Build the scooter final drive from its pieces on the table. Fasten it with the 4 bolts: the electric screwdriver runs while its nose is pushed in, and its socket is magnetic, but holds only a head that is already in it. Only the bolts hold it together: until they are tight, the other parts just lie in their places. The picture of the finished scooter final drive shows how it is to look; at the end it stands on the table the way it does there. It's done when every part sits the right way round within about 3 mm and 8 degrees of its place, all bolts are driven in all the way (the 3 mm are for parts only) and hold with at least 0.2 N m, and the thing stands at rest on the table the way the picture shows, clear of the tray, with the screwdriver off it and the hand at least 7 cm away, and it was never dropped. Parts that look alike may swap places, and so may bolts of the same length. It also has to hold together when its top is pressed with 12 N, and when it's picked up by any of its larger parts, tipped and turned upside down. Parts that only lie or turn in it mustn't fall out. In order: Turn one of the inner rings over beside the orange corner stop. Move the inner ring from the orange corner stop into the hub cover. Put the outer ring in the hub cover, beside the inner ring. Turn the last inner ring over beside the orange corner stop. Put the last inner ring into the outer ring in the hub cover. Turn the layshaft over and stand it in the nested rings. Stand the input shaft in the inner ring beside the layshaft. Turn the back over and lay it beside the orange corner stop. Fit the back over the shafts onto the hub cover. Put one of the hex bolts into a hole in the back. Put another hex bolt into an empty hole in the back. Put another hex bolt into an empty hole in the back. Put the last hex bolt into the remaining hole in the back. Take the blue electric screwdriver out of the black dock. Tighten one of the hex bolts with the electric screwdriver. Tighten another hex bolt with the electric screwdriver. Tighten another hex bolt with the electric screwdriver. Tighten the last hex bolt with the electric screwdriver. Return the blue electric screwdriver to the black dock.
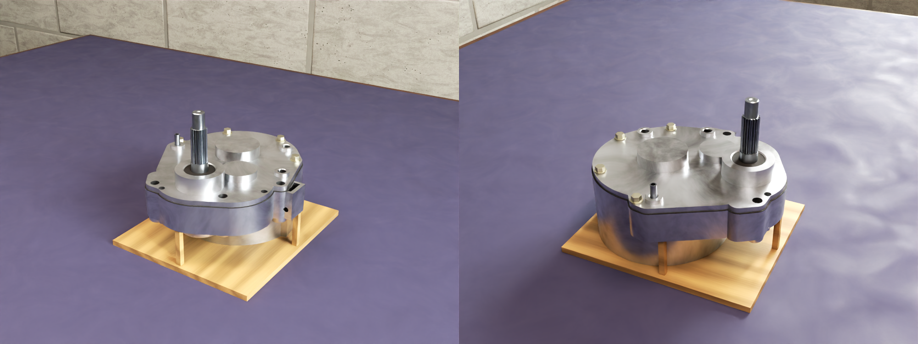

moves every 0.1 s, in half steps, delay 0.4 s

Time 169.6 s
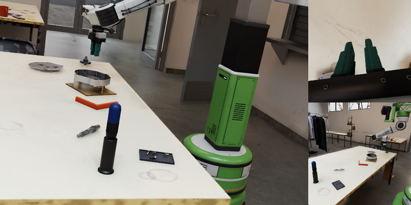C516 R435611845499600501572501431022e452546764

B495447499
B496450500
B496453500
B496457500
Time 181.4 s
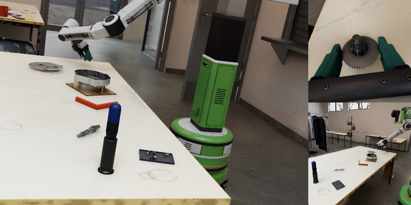C516 R420627893540581543573500431067e458563815

R499498498472500525500
R500500500472500525500
R499498498474500526500
R499498498474500526500e469476521
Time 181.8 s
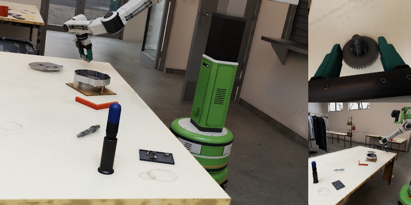C516 R420628893524594526573500431067e456559813

R499498498472500525500
R500498500472500525500
R500496500472500527500
R499498498472500527500
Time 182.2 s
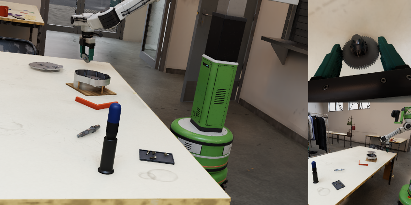C516 R420628893506600507573500432067e450554814

R499498498472500525500
R499498498472500525500
R499496498472500527500e477492557
R500498500472500527500
